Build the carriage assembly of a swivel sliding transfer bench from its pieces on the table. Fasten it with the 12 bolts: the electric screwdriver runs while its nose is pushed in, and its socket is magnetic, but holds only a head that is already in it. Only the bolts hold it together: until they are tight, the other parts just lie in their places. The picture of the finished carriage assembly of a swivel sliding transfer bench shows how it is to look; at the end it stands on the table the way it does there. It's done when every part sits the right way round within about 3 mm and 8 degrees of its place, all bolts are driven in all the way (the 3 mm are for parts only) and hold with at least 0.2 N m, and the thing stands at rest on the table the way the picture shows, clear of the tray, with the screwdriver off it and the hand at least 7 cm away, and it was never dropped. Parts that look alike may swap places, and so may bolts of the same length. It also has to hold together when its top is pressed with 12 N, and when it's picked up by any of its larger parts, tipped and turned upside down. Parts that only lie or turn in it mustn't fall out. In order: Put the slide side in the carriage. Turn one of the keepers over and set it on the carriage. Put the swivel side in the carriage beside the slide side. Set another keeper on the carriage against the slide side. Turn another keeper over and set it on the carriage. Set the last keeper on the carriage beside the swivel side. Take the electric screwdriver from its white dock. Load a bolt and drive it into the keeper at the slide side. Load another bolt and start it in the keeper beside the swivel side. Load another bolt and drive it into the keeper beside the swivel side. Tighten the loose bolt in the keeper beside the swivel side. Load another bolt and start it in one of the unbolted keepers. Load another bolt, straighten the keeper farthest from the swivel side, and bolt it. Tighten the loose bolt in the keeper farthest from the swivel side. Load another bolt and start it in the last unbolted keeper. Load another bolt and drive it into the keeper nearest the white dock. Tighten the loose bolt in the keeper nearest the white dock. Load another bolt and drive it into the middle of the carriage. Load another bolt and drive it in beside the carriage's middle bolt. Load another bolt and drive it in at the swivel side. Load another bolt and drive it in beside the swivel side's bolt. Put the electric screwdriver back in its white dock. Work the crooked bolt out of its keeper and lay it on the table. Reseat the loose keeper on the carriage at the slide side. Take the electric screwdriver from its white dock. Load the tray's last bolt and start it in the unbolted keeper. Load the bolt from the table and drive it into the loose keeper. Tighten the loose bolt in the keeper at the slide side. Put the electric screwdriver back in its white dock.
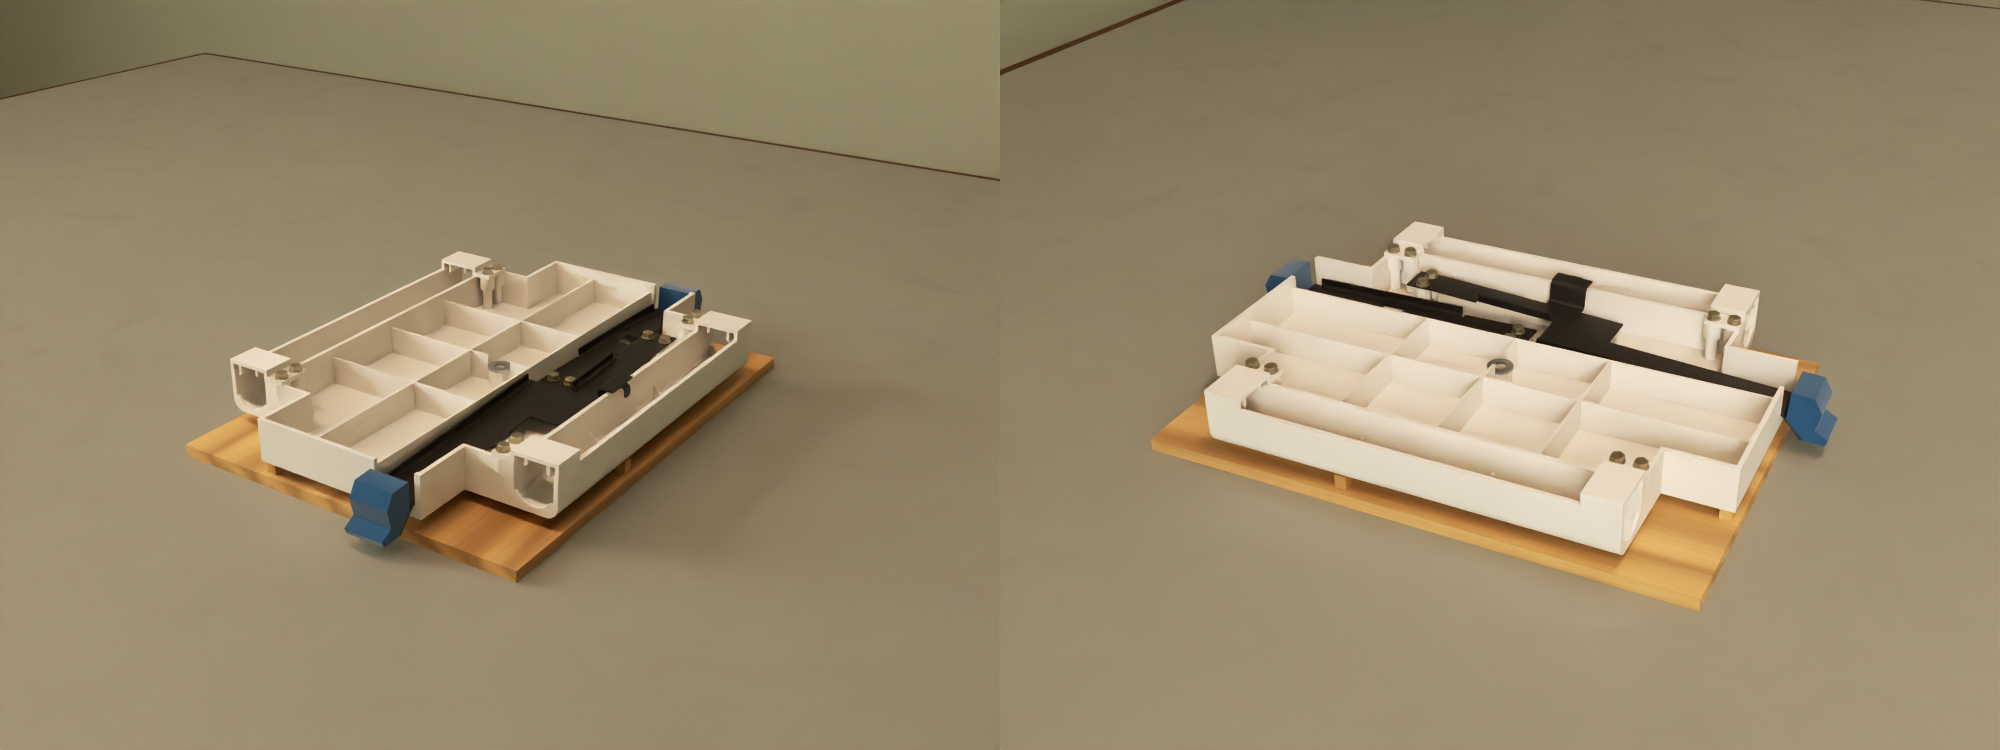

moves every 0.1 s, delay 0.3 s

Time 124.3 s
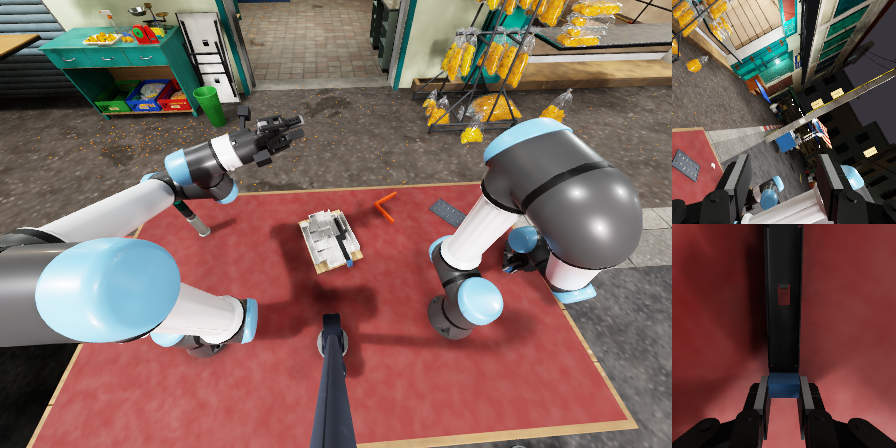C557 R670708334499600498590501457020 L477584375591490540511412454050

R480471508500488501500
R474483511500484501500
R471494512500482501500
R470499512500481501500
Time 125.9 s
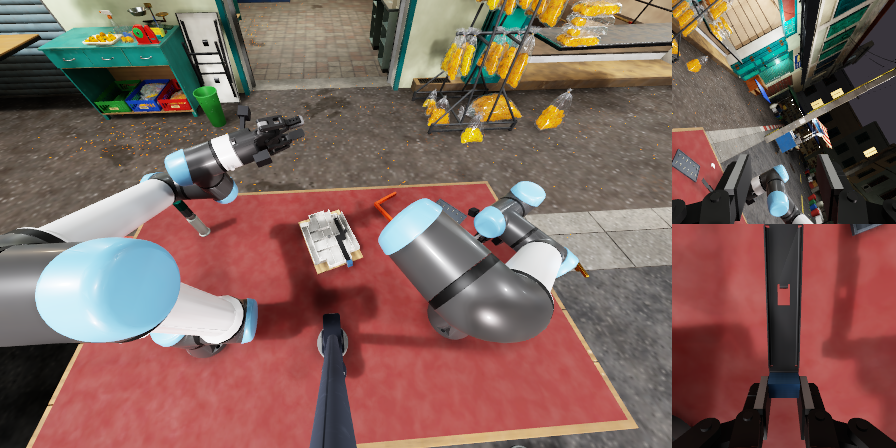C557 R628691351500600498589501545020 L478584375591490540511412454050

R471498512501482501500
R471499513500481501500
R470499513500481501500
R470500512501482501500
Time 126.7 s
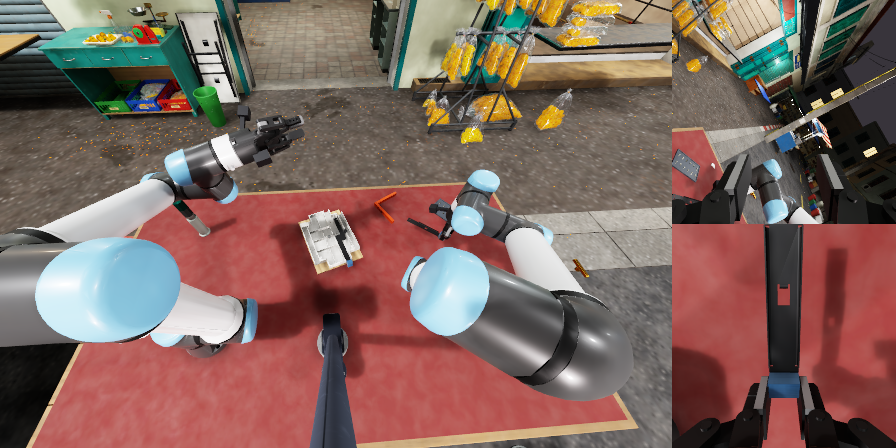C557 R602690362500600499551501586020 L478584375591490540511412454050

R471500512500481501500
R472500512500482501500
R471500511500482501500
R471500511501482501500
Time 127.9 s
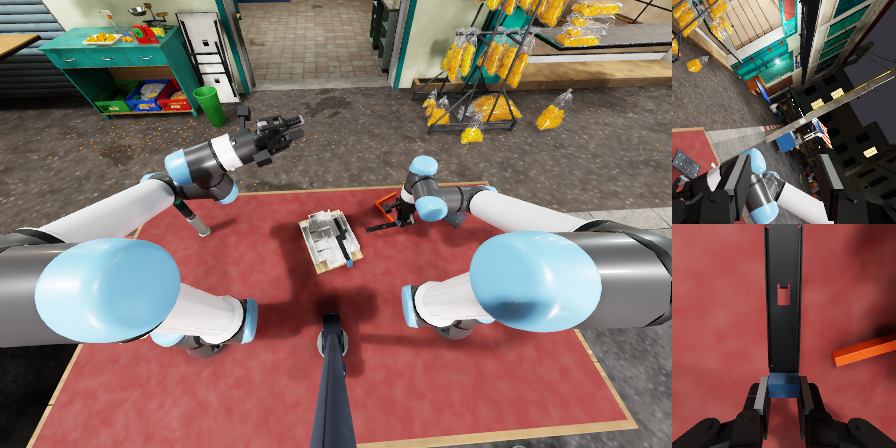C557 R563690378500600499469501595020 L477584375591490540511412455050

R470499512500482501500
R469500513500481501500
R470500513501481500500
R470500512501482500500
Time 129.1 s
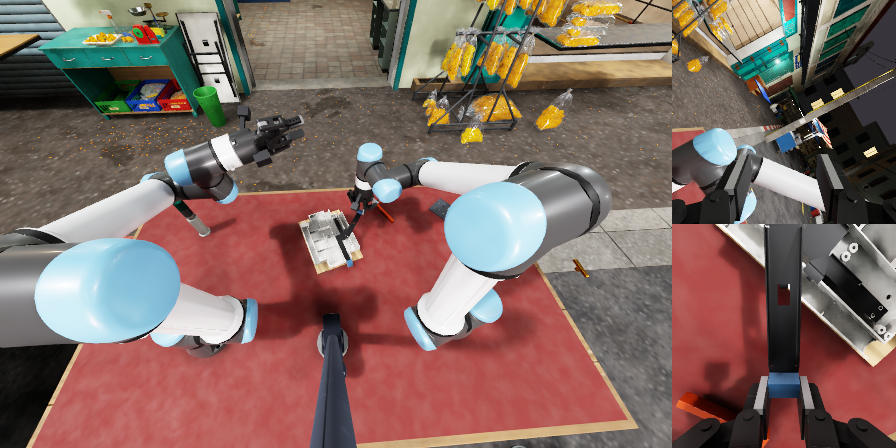C557 R523690394499600500408500539020 L478584375591490540511412455050

R470500512500481500500
R472500512501482500500
R471499512501482501500
R470499513500482501500
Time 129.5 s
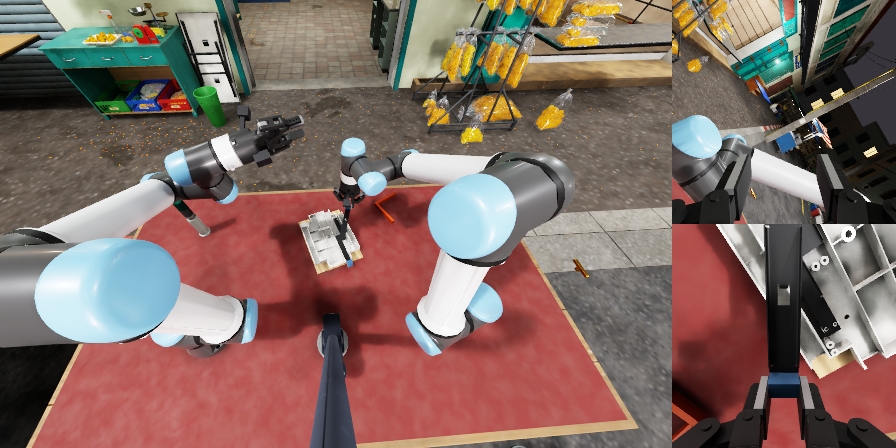C557 R509689400500600500400500509020 L478584375591490540511412455050

R469501513500482500500
R470505512500482500500
R473509510501483500500
R482518506500489501500
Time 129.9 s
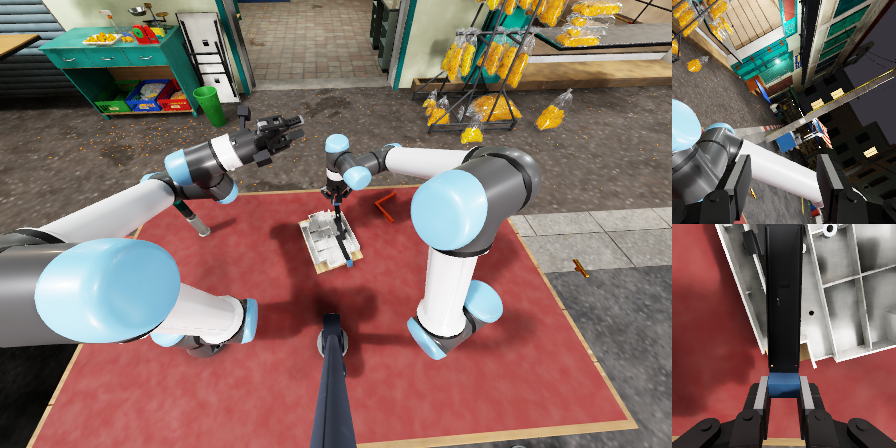C557 R497689405500600500401500484020 L477584375591490540511412455050

R492526503500495501500
R498525501
R499517500
R499509500
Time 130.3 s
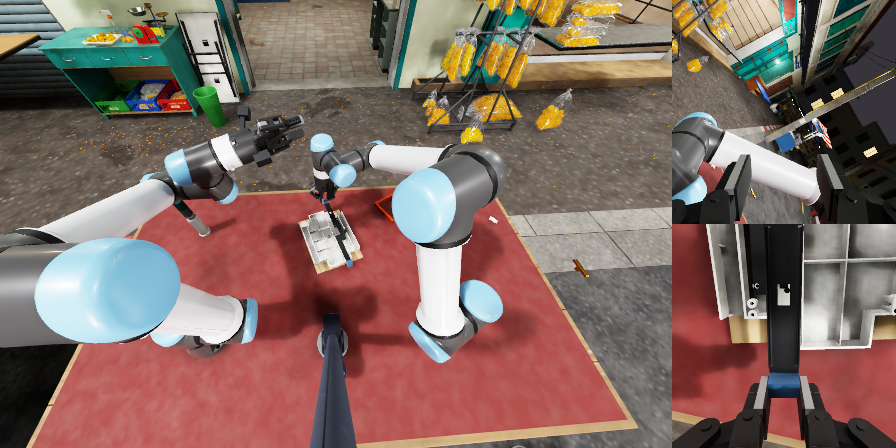C557 R488695409500600500407500465020 L478584375591490540511412455050

R500503500
hold
hold
hold
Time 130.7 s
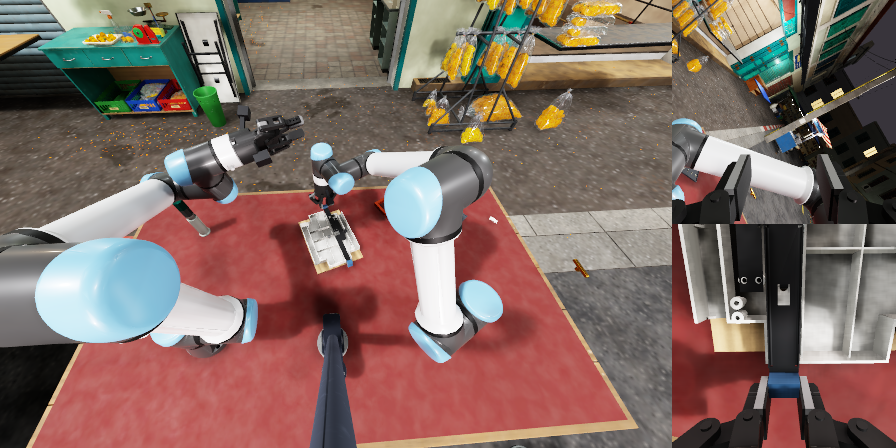C557 R487701409499600500407499464020 L477584375591490540511412454050

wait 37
R500501500
R500504500500499499500
R500507500501499499500
R500507500
R500505500
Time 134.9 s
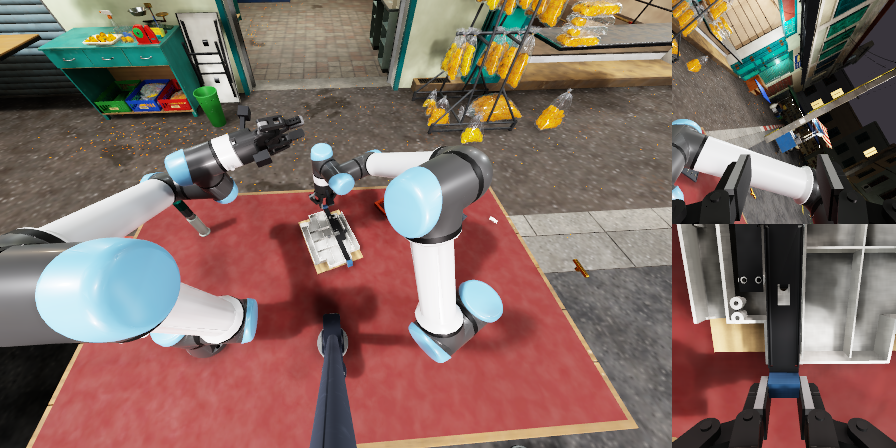C557 R487703409500600500407500463020 L477584375591490540511412454050

R500503500
R500503500
R500504500
R500504500
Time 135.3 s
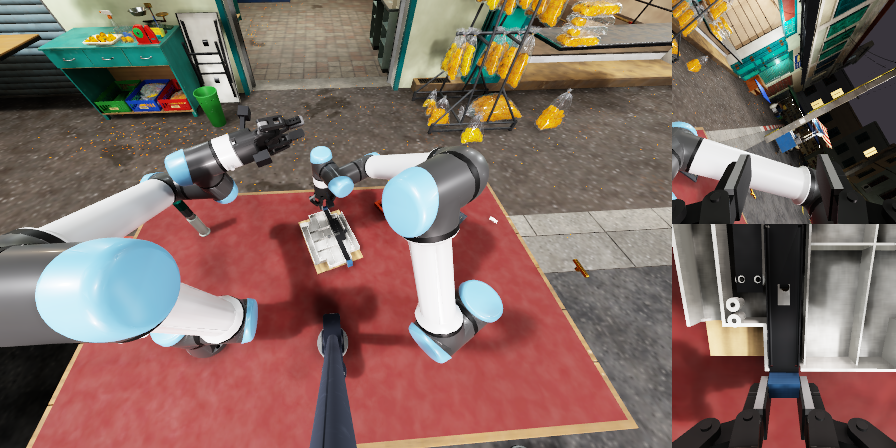C557 R487704409500600501407501463020 L477584375591490540511412454050

R500503500
R500503500
R500503500
R500504500
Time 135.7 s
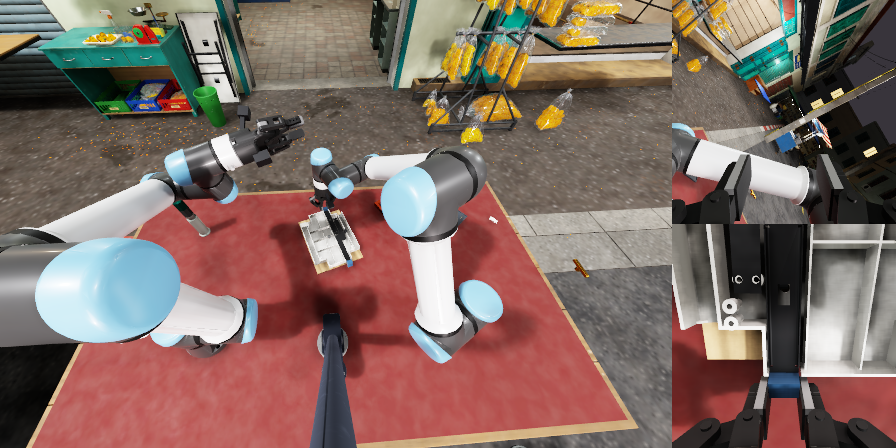C557 R487706409500600501407501463020 L477584375591490540511412454050

R500504500
R500503500
R500503501
R500503501
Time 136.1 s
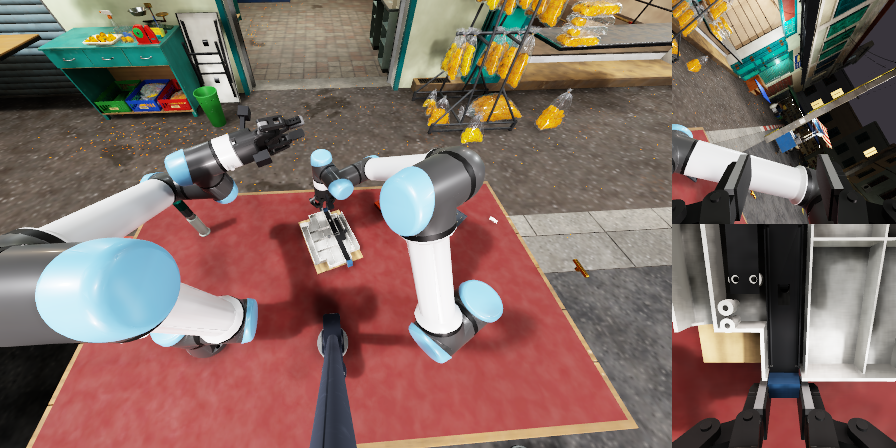C557 R487708409500600501407500463020 L477584375591490540511412454050

R500503500
hold
R500504500
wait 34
R500503500
R500502499
R500502499500500500514
R499501500500500500505
R499501500
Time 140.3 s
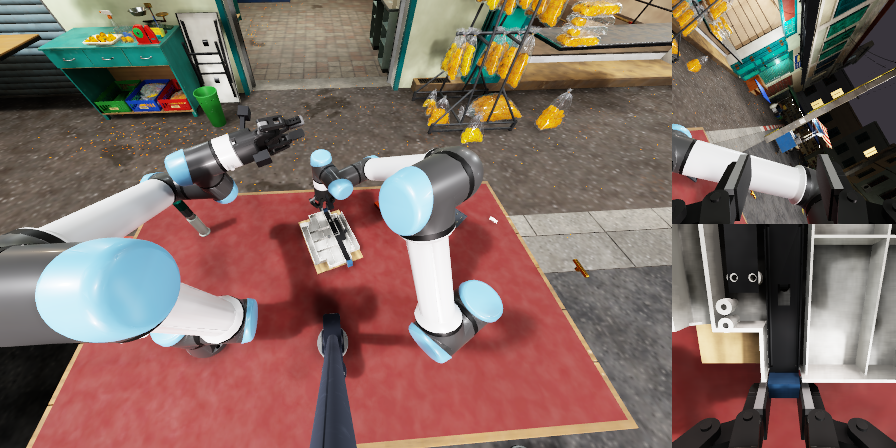C557 R487708409500600501407501463020 L477584375591490540511412454050

hold
R500500500501500501508
hold
R501500500500500500500
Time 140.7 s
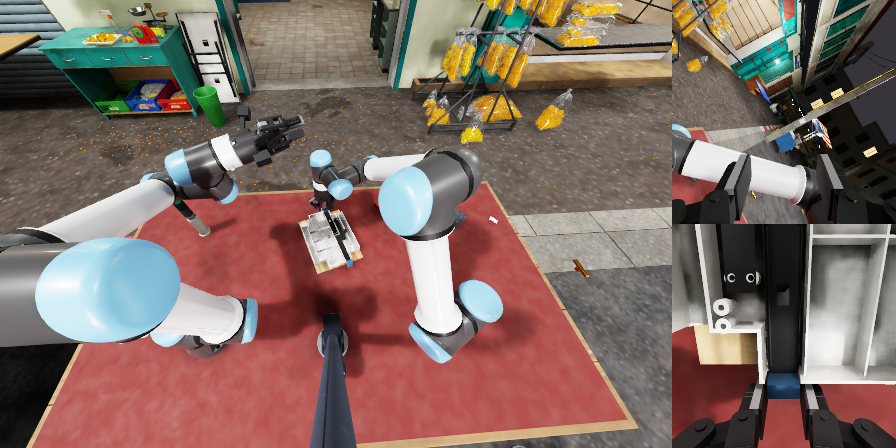C557 R487708409500600500407501463025 L477584375591490540511412454050

hold
R500500500
hold
hold
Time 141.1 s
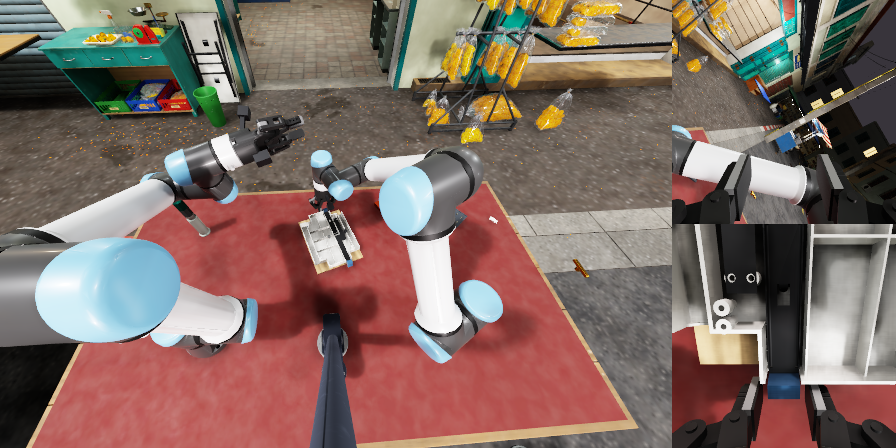C557 R487708409500600501407500463033 L477584375591490540511412454050

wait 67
R500498500 L498500502499500500500
R500491500 L494500506498498499500
R501482499 L487500513496495499500
R503470500 L478500523494492499500
R511467499500499500500 L470500531492489498500
R528475497500498500500 L465500537491487498500
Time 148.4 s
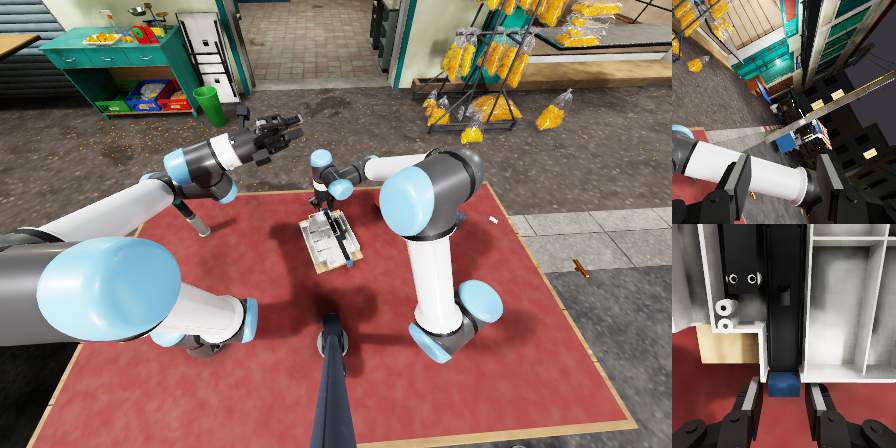C557 R487706409500600501407500463033 L476584377590490542511410457050

R543487496500497500500 L463500538490486498500
R550494497500496500500 L462502535490486497500
R552497498500496500500 L460504533490485497500
R553499497500497500500 L458506531489485497500
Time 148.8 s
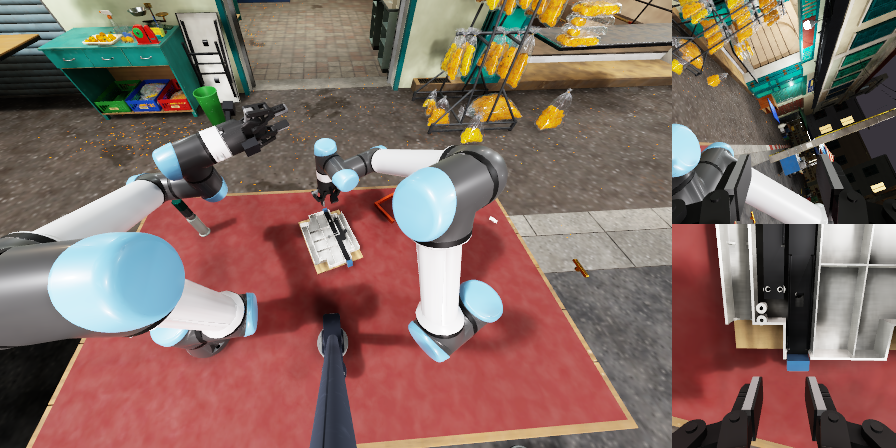C557 R496694408499600502408500461033 L462584392582495557514406471050

R553499497500497500500 L457508529489485498500
R552500497500496499500 L456509527490485498500
R552499498500496499500 L455509525490485498500
R551498497500496499500 L454509522490485498500
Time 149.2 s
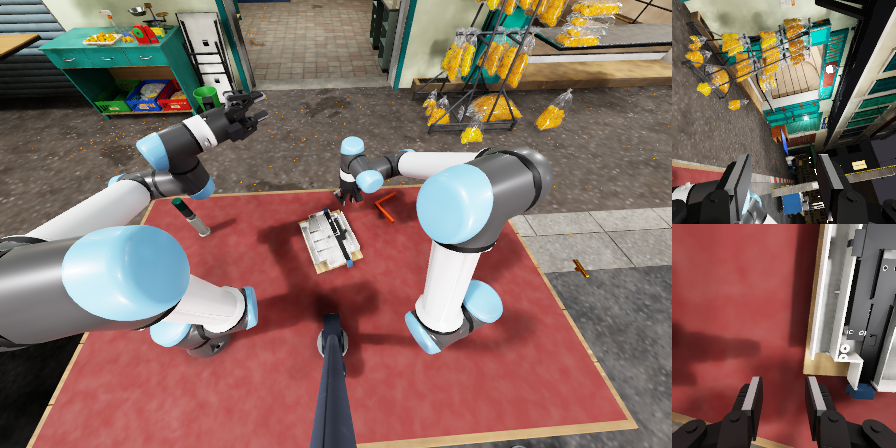C557 R522693406498600502410499456033 L442586408566503575514401491050

R552497497500497499500 L452511519489485497500
R553498497500497500500 L451513516489485497500
R551499497500496500500 L451514513489485498500
R550500497500496499500 L451514510489485498500
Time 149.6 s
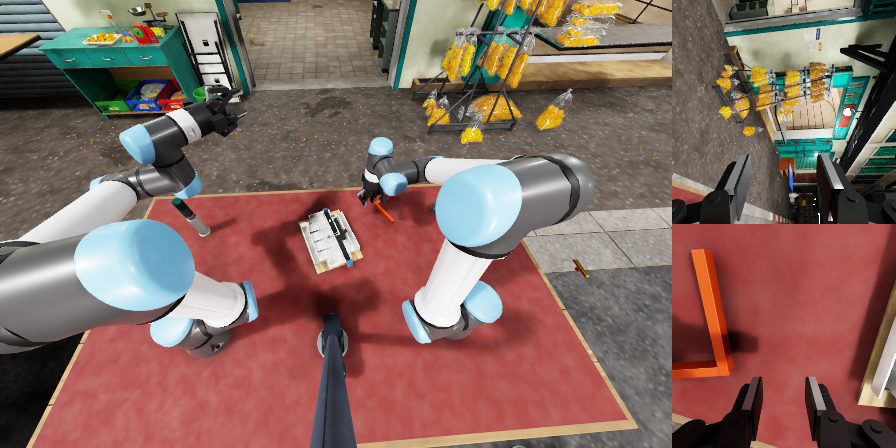C557 R542692405498600503413499451033 L425590417552512585511401507050

R551500497500497499500 L451514507489485498500
R553499497500497499500 L451516503489485497500
R552499497500496499500 L452517499489486497500
R551499497500496499500 L452518497489486497500
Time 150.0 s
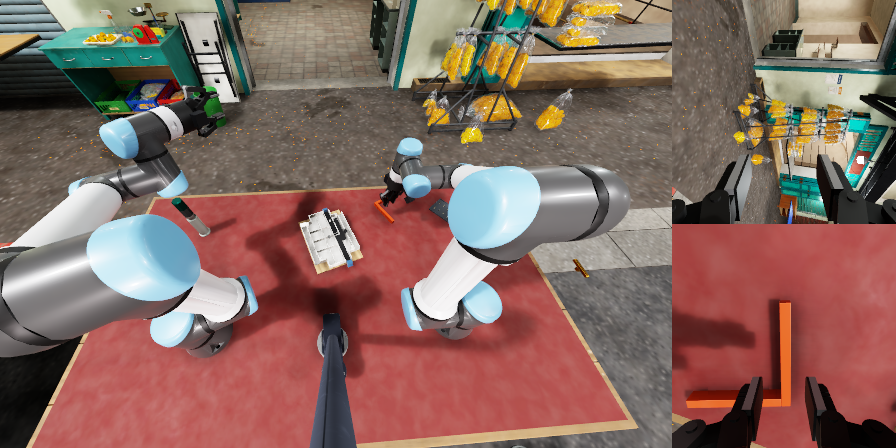C557 R564692403497600503416499446033 L403596423534524591503403525050

R552499497500497500500 L452518495489485498500
R552498498500497500500 L453518493488485498500
R554498497500496499500 L453518490488485497500
R552498497500496499500 L455518486488486497500
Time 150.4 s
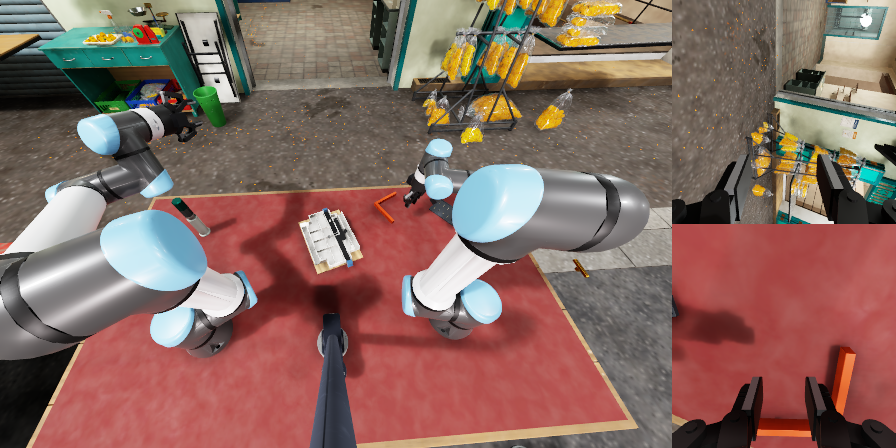C557 R587691402496600504419499442033 L382603423517537591492408539050

R552499497500497499500 L455519483488486497500
R552499497500497499500 L455520479488486496500
R552499498500496499500 L457520475487486496500
R552500498500496500500 L459520472487486496500
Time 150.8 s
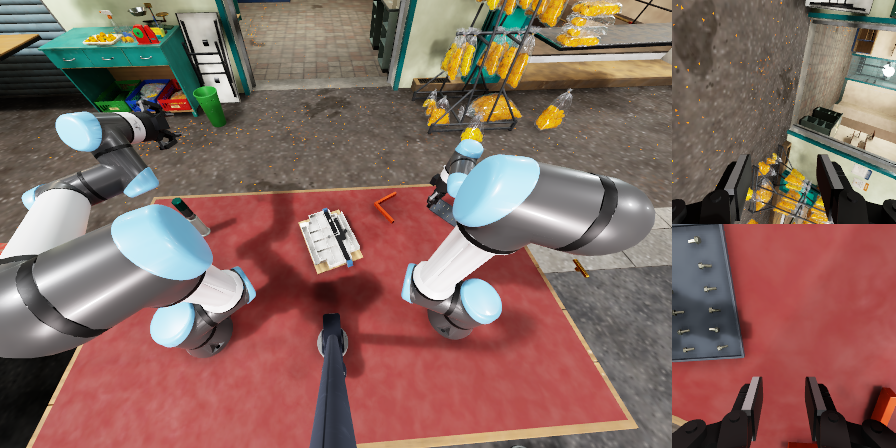C557 R610690400495600505422499437033 L362611418501552585479417551050

R552500496500497500500 L462520470487486496500
R552500495500497499500 L465521467487487496500
R553499496500496499500 L467521465486487495500
R553498497500496500500 L469520463486487495500
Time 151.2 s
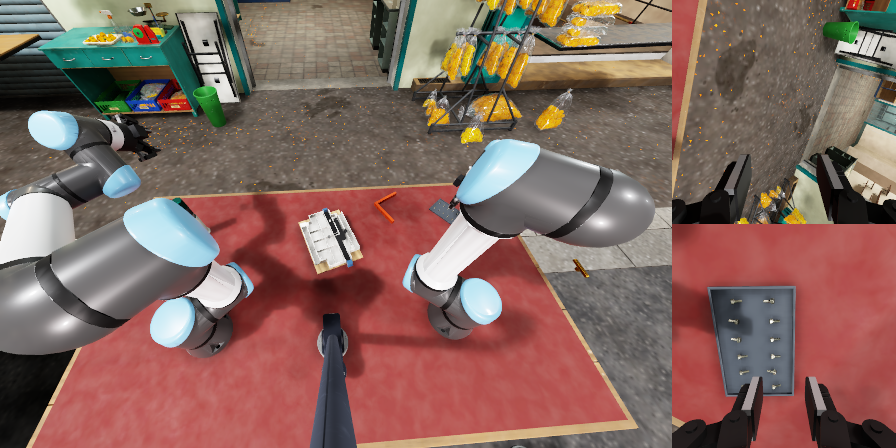C557 R633690399494600505426499433033 L343620407489567573462429559050

R555498497500497500500 L471519460486487495500
R553498497501497499500 L474518458486488494500
R551500497500496499500 L477518456486488494500
R548502498500496500500 L482516456486488494500
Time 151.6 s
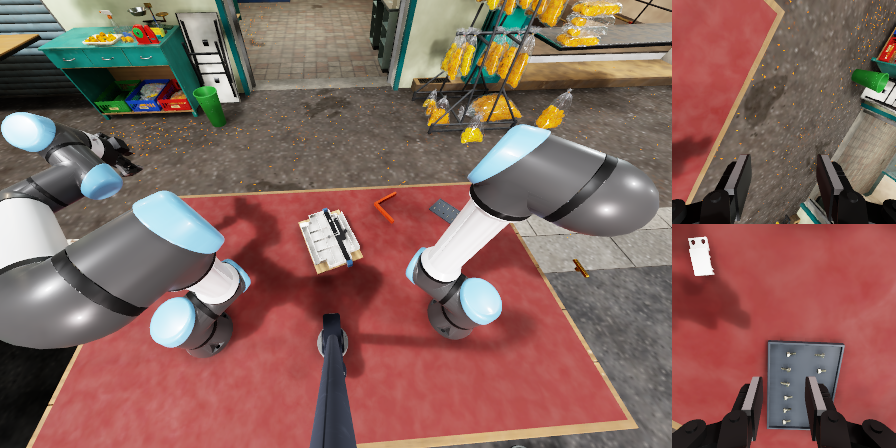C557 R659689397493600505430499429033 L327630390482582554443446563050

R543508499500497500500 L485515453486488493500
R526518500 L489515451486489492500
R511525500 L493515450486489492500
R502523501 L497513449486489492500
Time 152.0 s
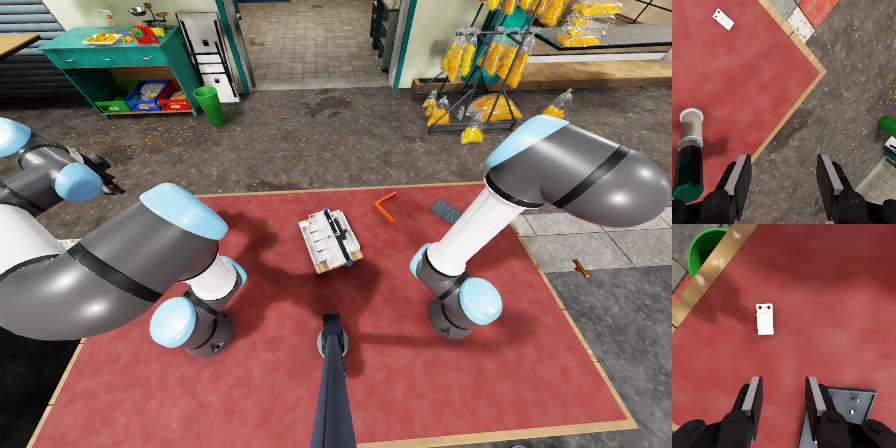C557 R679690396493600505434499425033 L319637373483591537430462560050

R499515501 L500511450487490491500
R499506501 L502508453487491491500
L502506460488492493500
R499500500 L501505472492494495500
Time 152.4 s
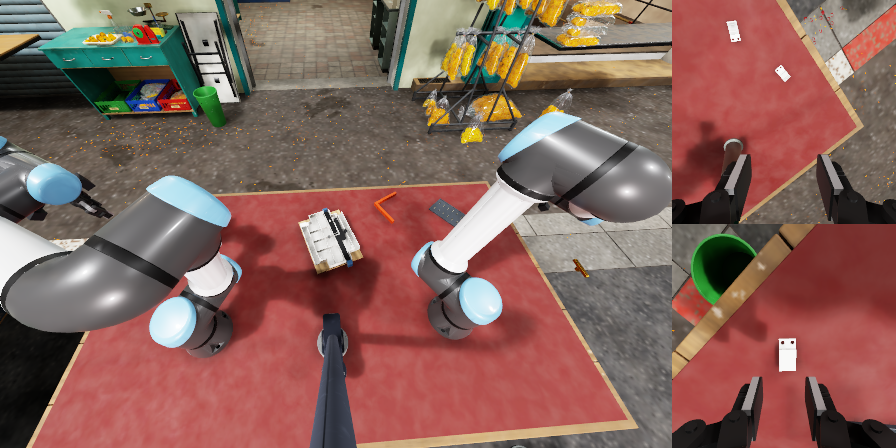C557 R683699396493600505434499425033 L316643351490598517417483553050

L501503483495497496500
R500500500 L501501492497499498500
L500500498
hold
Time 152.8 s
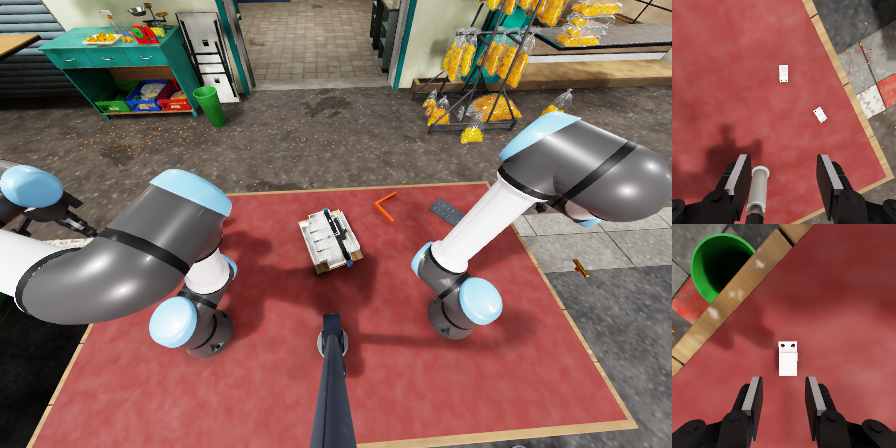C557 R683700396493600505434500425033 L317646336498600503411497545050

hold
hold
hold
hold
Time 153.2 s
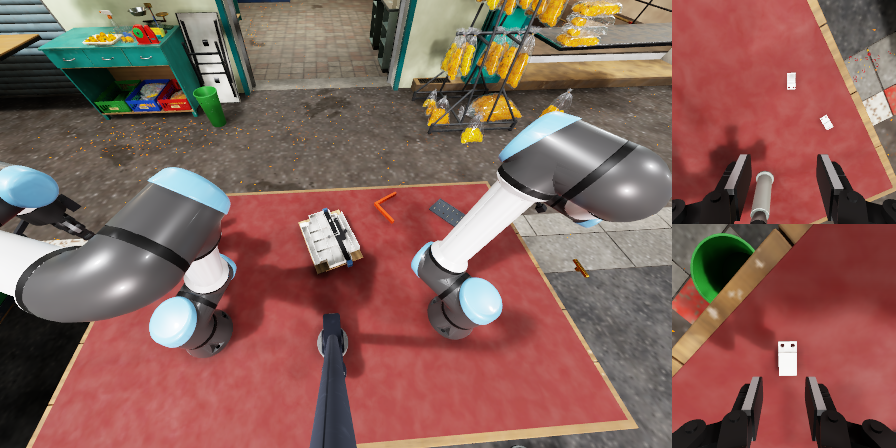C557 R683700396494600505434500425033 L317646335499600501411499545050

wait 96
R500501500500500500503
R499505500
R498511499500499499497
R498516499
R499519499500499499496
R499516499
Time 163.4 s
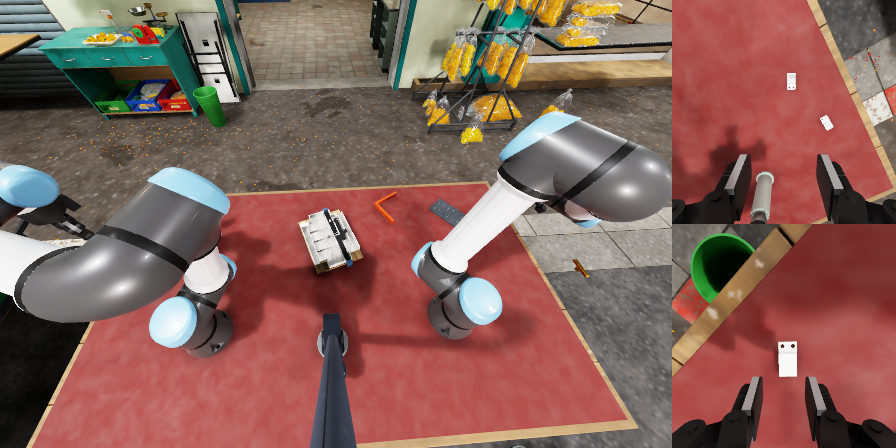C557 R683701396494600505434500425033 L317646335499600501411499545050

R499512500500500500500
R499509500
R499507500
hold
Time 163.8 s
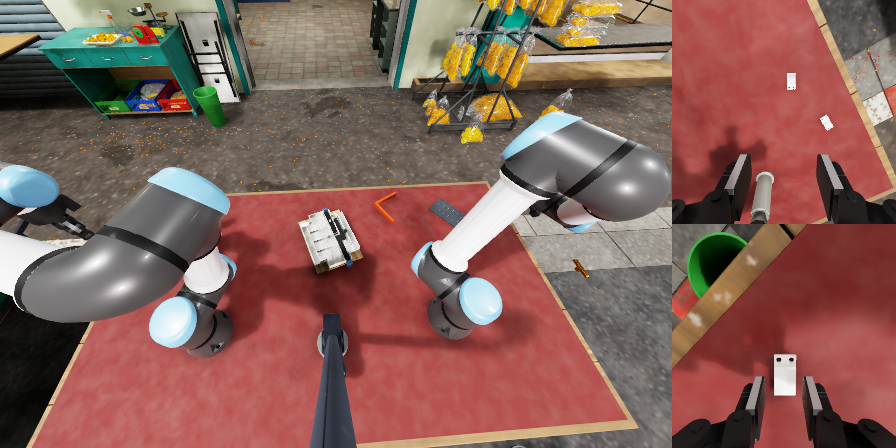C557 R682709395495600505435501424029 L317646335499600501411499545050

R500501500
R500500500500500500495
hold
R500500500500500500478
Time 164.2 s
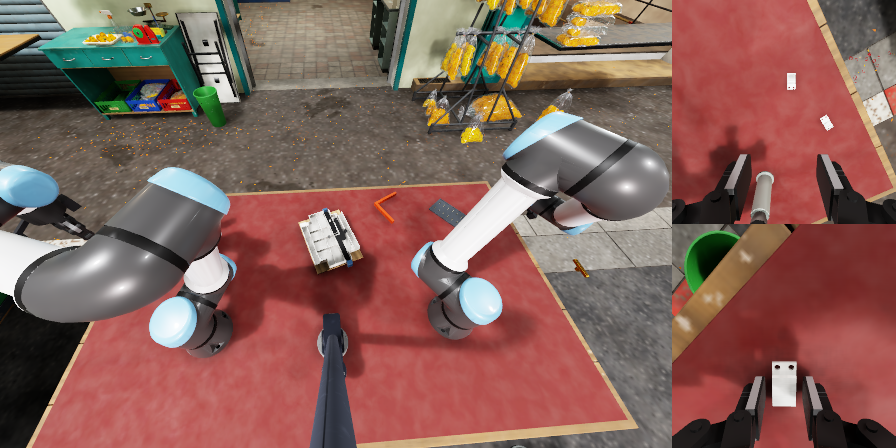C557 R682711395495600505435500424029 L317646335499600501411499545050

hold
hold
hold
hold
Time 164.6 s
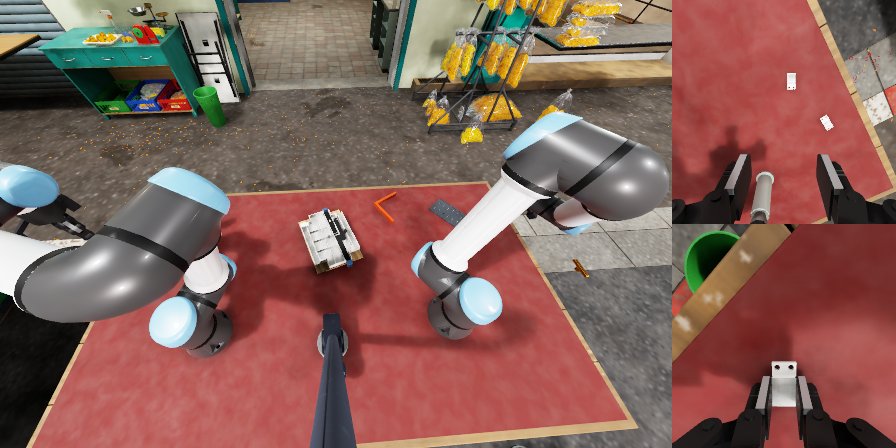C557 R682711395494600505435500424017 L317646335499600501411499545050

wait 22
R500495500 L499503500500497500500
R500488500 L498507500500493500500
R500476500 L498511499500488500500
R498465499499501500500 L497514499500484500500
R488462497499505500500 L497516498500483500500
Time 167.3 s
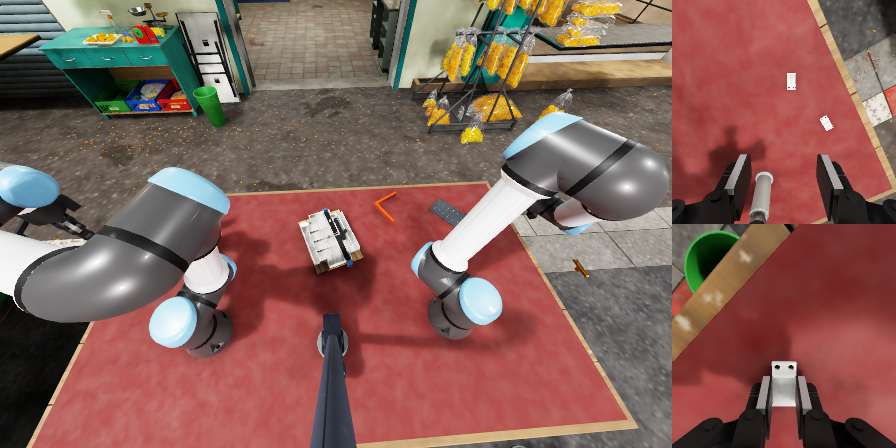C557 R682709395495600505435501424017 L316647335499600501409499540050

R475470494499509501500 L498516497500483500500
R463481491499514501500 L498517497500482500500
R454492489499517501500 L497517497500482501500
R451498488499518500500 L497517498500483501500
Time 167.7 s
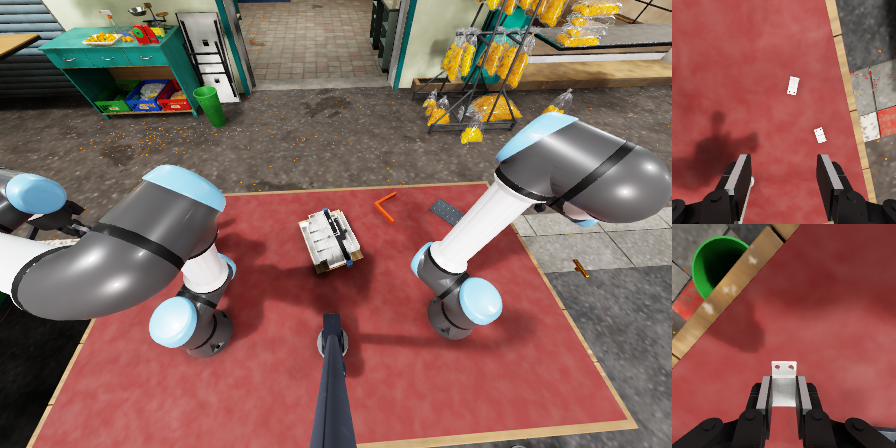C557 R677694394495600505430500429017 L315654334500600501401500516050

R448498488499519500500 L497517498500483500500
R449498490499518501500 L497516498500483500500
R448498490499518501500 L497516499500482500500
R450498489498518501500 L498516499500483500500
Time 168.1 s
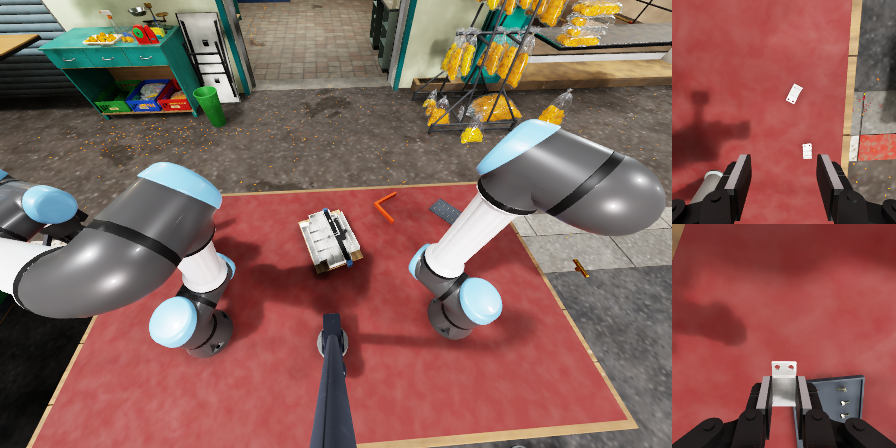C557 R658692390497600505415500447017 L314661333499600501400499493050

R449498487499518501500 L498517498500483500500
R449499487499519501500 L497517498500483501500
R449498487499519501500 L497516497500482501500
R450498488499518501500 L497516497500482500500
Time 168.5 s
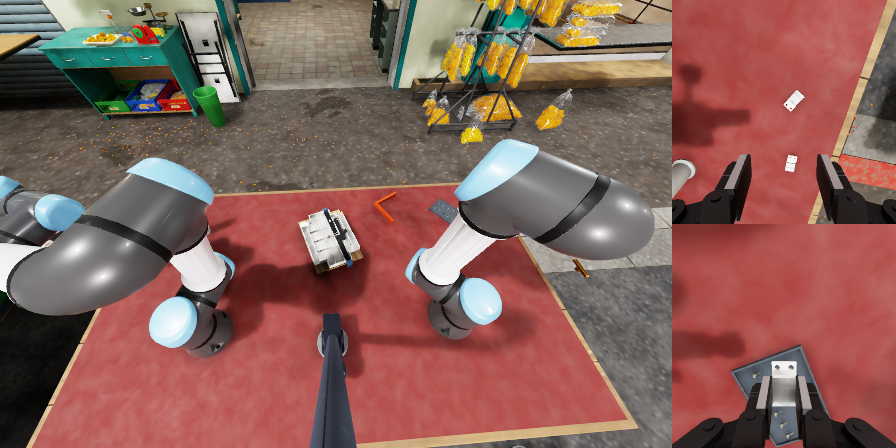C557 R636691385497600504404498473017 L313668333500600501406500467050

R450498488499518501500 L497517498500483500500
R450498488499518501500 L498517499500483500500
R451498488499518501500 L498516499500483500500
R451498489500518501500 L497516498500483500500
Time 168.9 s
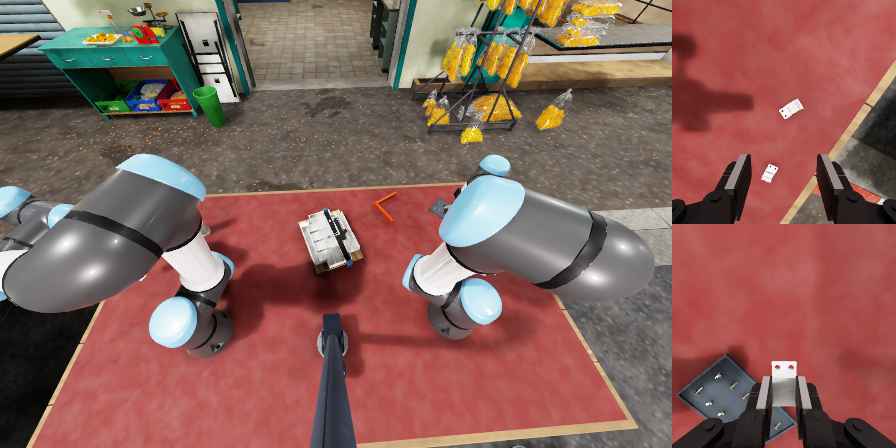C557 R610690379498600503400498505017 L311676331500600501420500440050

R450499489500518501500 L497516498500483501500
R450499490499518501500 L497519498500483501500
R449497490499518501500 L498523498500484500500
R449497489500519501500 L499527498500488500500
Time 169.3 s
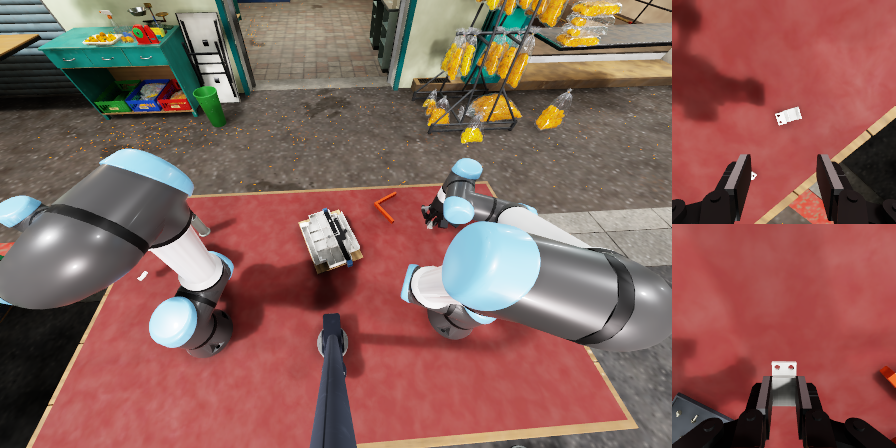C557 R588689374499600503405498533017 L310683331500600501439500421050

R451498489500518501500 L499529499500493501500
R450499489500518502500 L499526500
R450499489500518502500 L499518501501499500500
R448498489499519501500 L499510501
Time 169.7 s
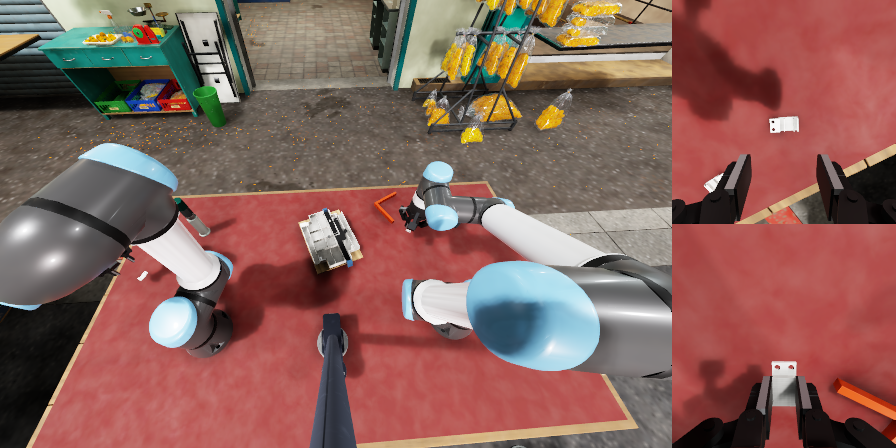C557 R569689369500600502416499555017 L309693330500600501454501411050

R449497489499518501500
R448497488499519501500
R450498488500518501500
R452503489500517501500
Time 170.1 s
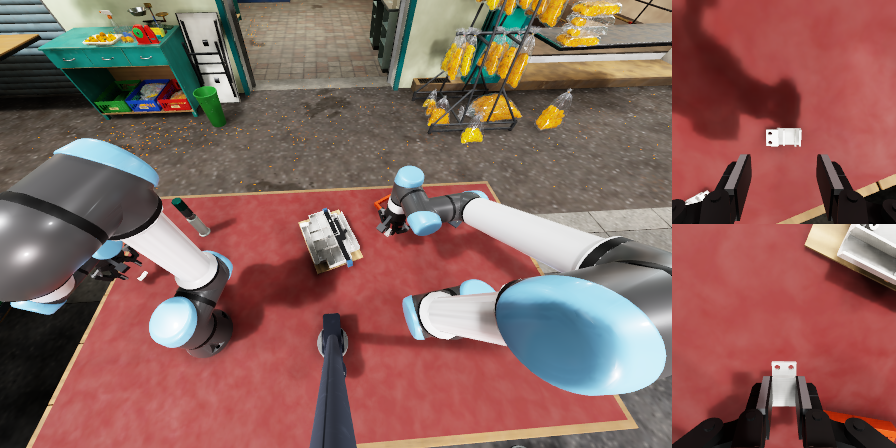C557 R547688364501600501435499576017 L309700330500600501456501410050

R460508491500514502500
R473517495499510502500
R487525498500505501500
R496526500
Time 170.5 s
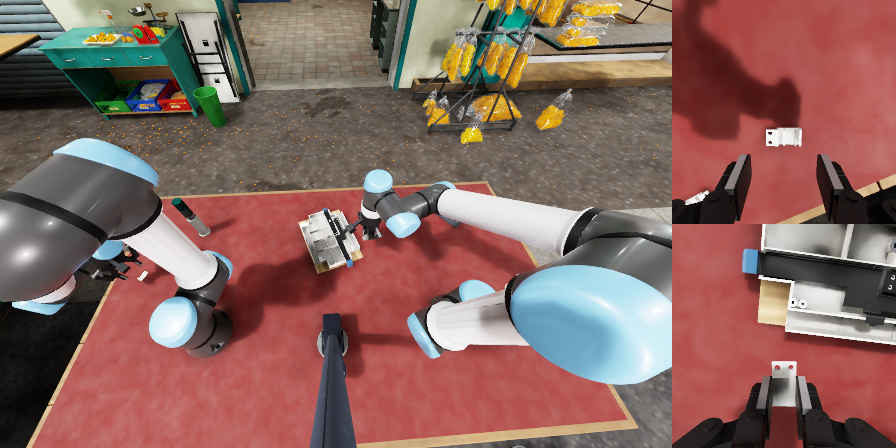C557 R526688359502600501457500590017 L309700330500600501456501410050

R499520500
R499511501
hold
hold
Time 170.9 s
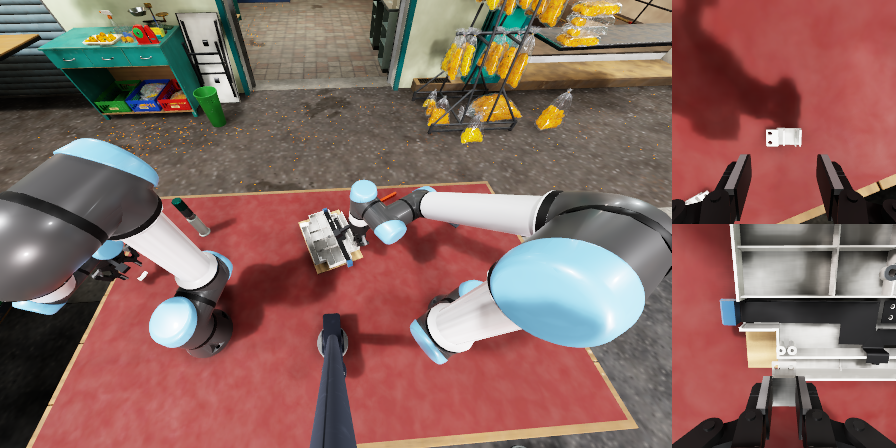C557 R521698358501600500464500593017 L309700330500600502456501410050

hold
hold
hold
hold
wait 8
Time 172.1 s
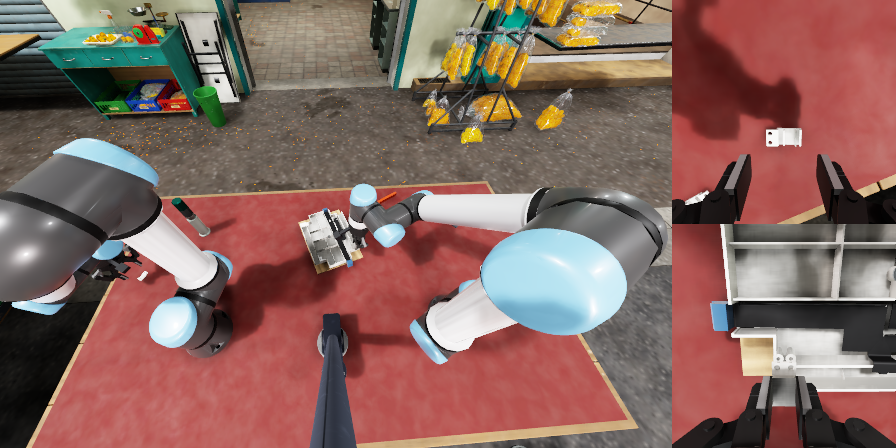C557 R521699358501600501463500593017 L309700330500600502456501410050

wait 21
R500501500
R500504500499500500500
R500505500
hold
R500501500
R500501500
hold
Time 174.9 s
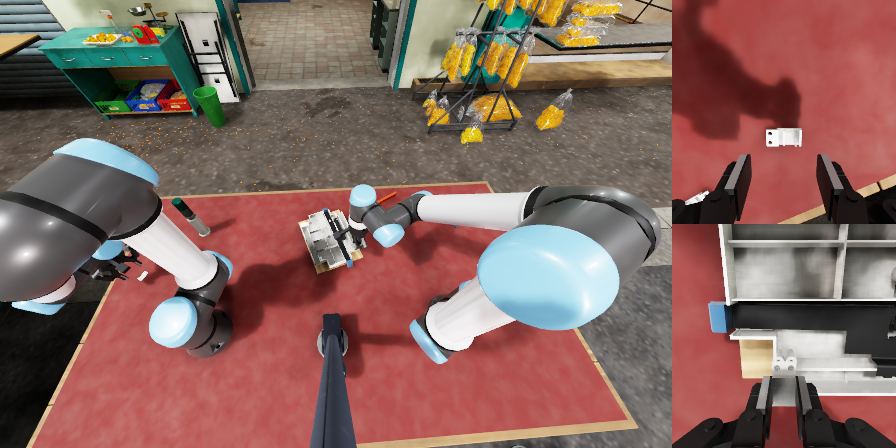C557 R521701358501600500463501593017 L309700330500600502456501410050

R500501500
R500501500
R500501500
R500501500
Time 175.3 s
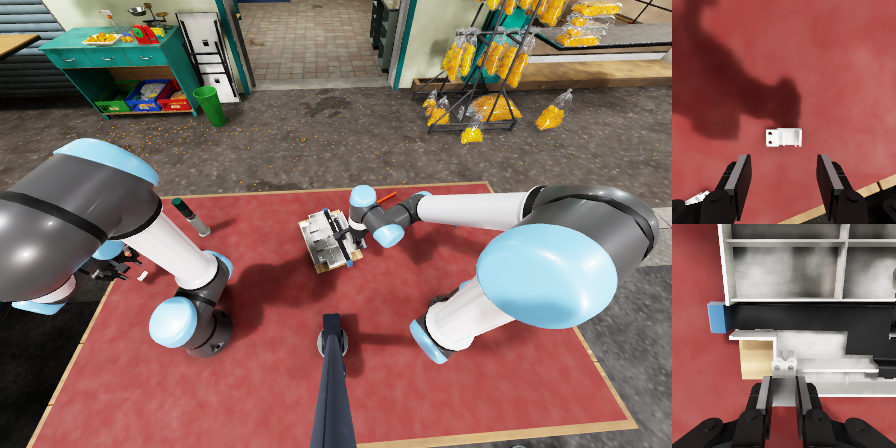C557 R521701358501600500463500593017 L309700330500600502456501410050

R500502500
hold
hold
R500501500
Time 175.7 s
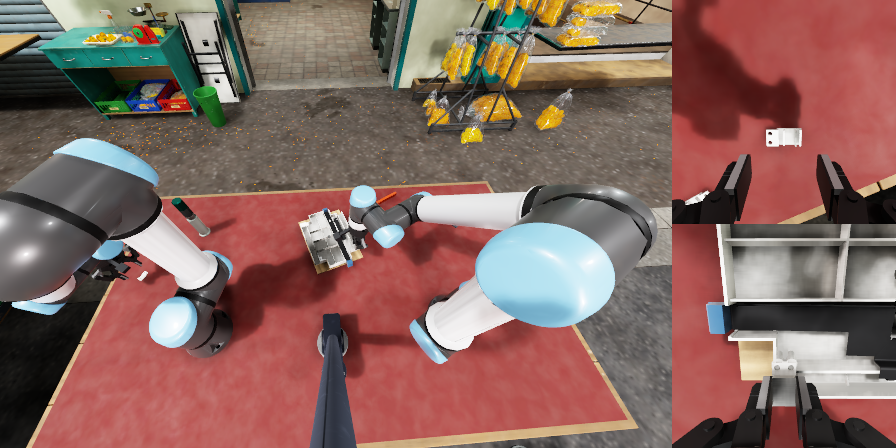C557 R521702358501600500463500593017 L309700330500600502456501410050

hold
R500501500
R500501500
R500502500
hold
